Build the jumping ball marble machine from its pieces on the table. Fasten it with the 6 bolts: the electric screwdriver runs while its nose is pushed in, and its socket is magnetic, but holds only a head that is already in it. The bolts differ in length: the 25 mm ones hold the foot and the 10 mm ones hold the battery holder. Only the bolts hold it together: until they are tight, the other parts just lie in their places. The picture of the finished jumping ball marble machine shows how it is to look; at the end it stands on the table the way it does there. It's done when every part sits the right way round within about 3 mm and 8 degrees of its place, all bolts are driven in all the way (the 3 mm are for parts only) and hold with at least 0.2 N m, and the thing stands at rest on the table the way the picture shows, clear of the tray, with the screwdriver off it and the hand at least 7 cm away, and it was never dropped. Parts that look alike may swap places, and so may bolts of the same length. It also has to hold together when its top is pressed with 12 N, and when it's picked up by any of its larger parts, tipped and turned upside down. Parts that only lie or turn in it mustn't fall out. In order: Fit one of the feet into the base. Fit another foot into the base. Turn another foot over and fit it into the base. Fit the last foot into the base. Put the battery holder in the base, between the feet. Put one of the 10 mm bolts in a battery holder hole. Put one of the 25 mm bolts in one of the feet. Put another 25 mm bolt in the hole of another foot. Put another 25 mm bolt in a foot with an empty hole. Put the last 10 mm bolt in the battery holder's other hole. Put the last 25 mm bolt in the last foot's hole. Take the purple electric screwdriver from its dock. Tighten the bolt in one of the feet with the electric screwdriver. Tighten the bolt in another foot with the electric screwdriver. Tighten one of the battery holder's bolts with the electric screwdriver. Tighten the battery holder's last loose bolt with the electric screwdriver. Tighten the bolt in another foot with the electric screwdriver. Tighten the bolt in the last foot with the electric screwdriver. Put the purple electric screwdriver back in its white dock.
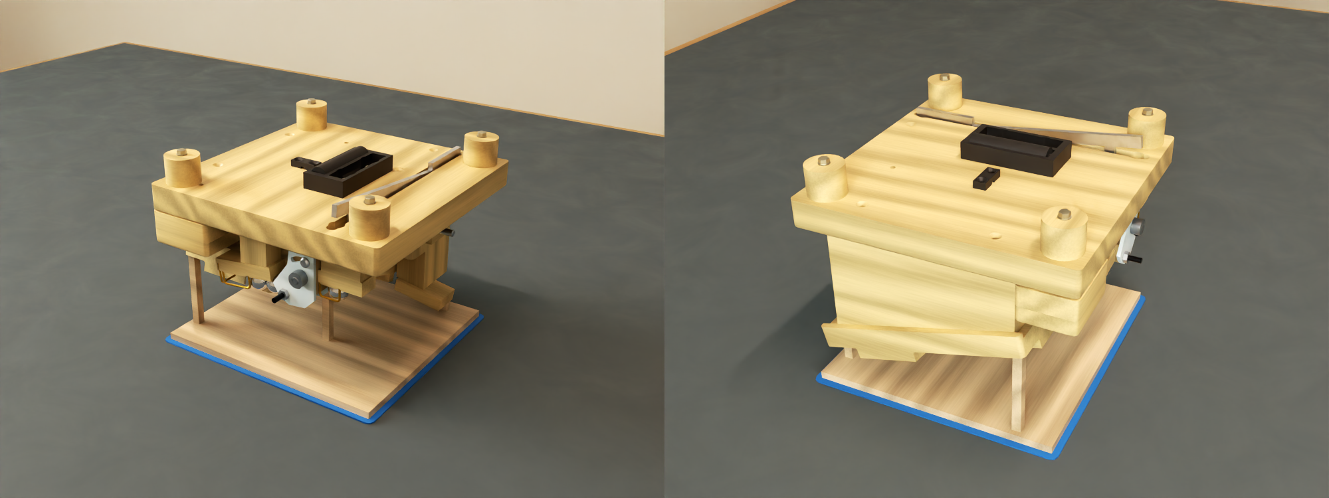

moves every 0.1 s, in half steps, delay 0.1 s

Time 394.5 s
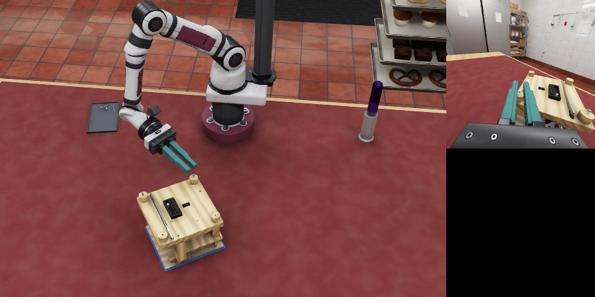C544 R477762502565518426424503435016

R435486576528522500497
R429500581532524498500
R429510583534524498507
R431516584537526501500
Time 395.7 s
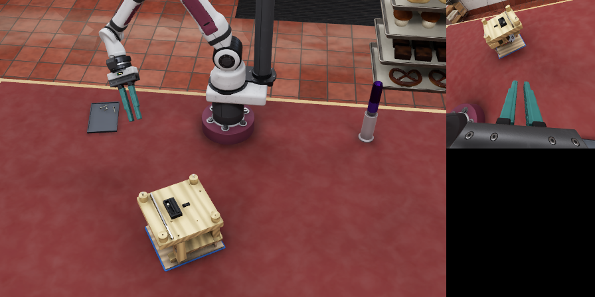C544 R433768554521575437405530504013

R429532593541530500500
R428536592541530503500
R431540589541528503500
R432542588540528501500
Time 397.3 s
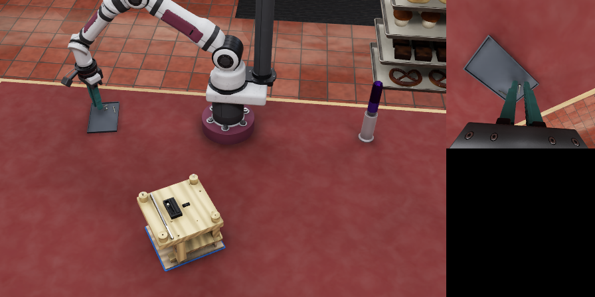C544 R392802607502600506431497572013

hold
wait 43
R500504500502500499497
R503512500
R504514499500498500507
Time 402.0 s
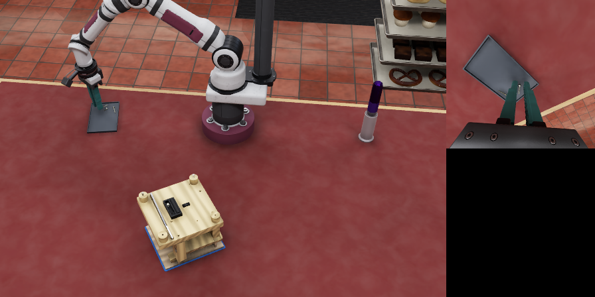C544 R392803607502600507431496572013

R502510499
R500506500500500500500
hold
R500502500500500500497
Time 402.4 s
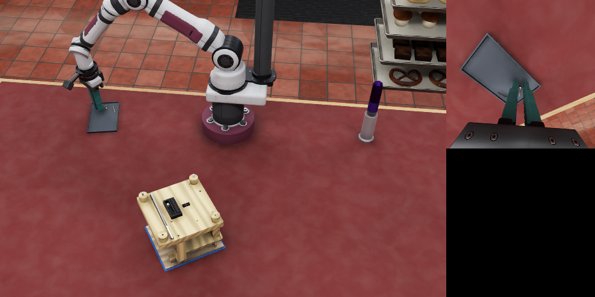C544 R393805607502600507430496571010

hold
hold
hold
hold
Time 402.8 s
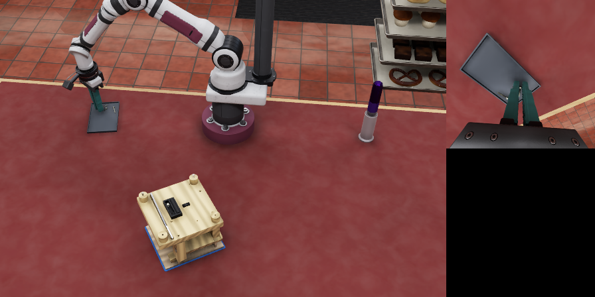C544 R393805607502600507430496571006

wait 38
R502498499500500500497
R502488499
R502474496497498500500
R505456483493494501500
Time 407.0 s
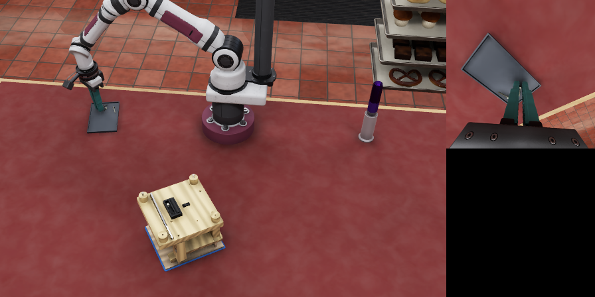C544 R393804607502600507430496571006

R512444467487490500500
R522440441480484498500
R530444422476480496500
R535448413475480497500
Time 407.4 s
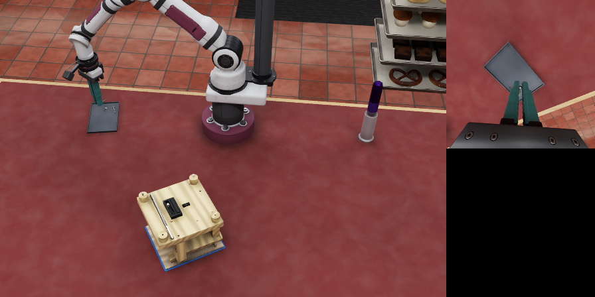C544 R396792599502600498425502566006

R538452407472478497500
R540458403471476495500
R542462399469476497500
R543464398469476497500
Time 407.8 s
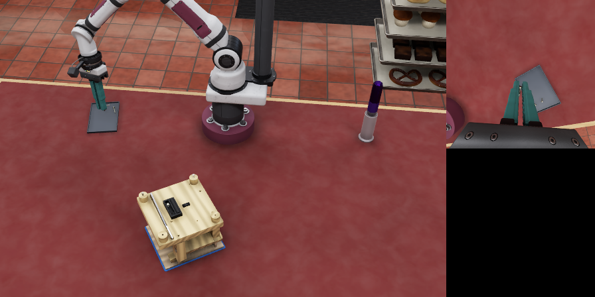C544 R404782580505598480415514550006

R542466396468476495500
R545468397466474496500
R546468398465474498500
R545466397466474496500
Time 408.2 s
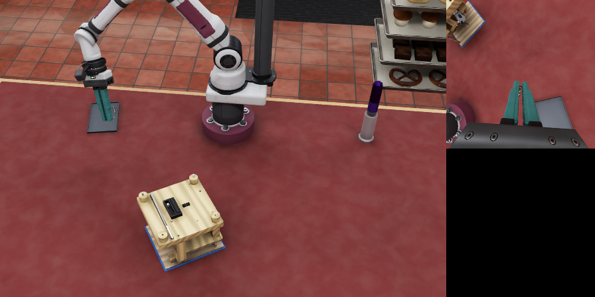C544 R413774558512591460408525529006

R545466397466472496500
R546468398465472498500
R546472398463474496500
R546474398465474495500
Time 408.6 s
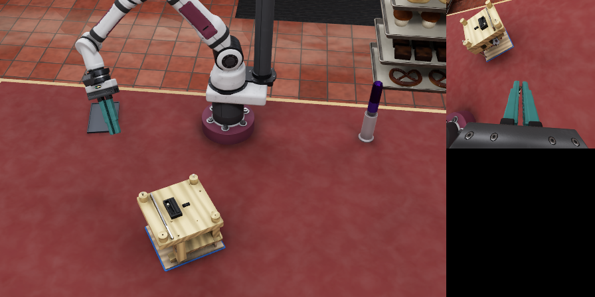C544 R423767536523579443405530503006

R547472395466474496500
R545472397465474498500
R545472399465474498500
R543470401465474498500
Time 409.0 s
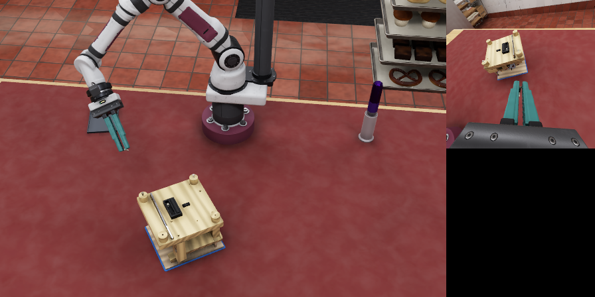C544 R433761514537563432407529477006

R544472402466474496500
R544474402468476498500
R546476401468476498500
R547480405469478497500
